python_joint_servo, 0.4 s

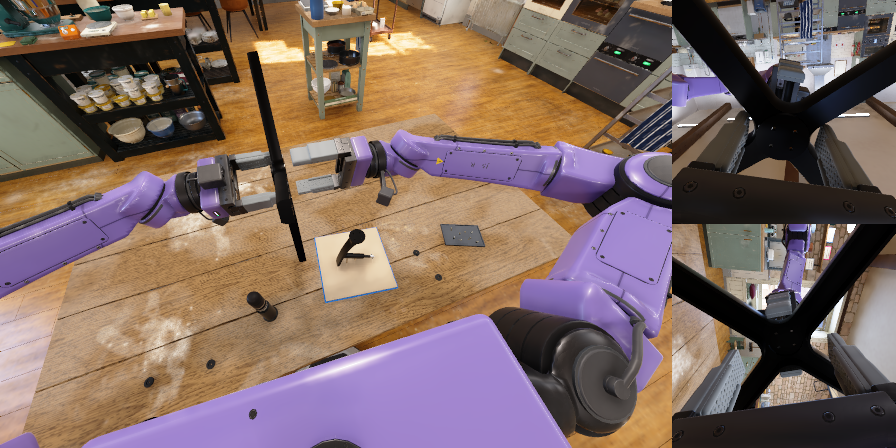R joints 114 65 64 122 29 -43 -18, 430 -39 466, 0 100 0, -26 0 97, 89. L joints 107 60 72 121 26 -36 -108, 431 4 468, 0 -100 0, 97 0 26, 71. Torso joints 810. Base. Camera 119 -19 754, 54 -15 -83, -27 -96 0
right.servo_j([1.987, 1.134, 1.121, 2.123, 0.508, -0.744, -0.322])
right.gripper.move(0.089)
left.servo_j([1.863, 1.046, 1.265, 2.108, 0.449, -0.634, -1.892])
left.gripper.move(0.071)
torso.move(0.810)
base.move(0.000, 0.000, 0.000)

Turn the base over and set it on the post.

right.servo_j([1.952, 1.048, 1.166, 2.120, 0.548, -0.653, -0.394])
left.servo_j([1.856, 1.049, 1.272, 2.112, 0.457, -0.633, -1.900])
left.gripper.move(0.061)
